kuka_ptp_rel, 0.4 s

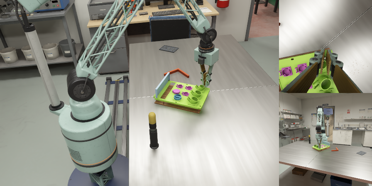R joints 41 36 109 4 31 150, 607 -481 842, 8 -3 -100, -24 -97 1, 6. Torso joints 6. Base. Camera -683 -901 1708, 66 49 -57, 54 -84 -9

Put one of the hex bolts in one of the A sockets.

PTP_REL {A1 -0.04, A2 0.47, A3 0.10, A4 0.06, A5 -0.56, A6 -0.03}
GRIP(0.2)
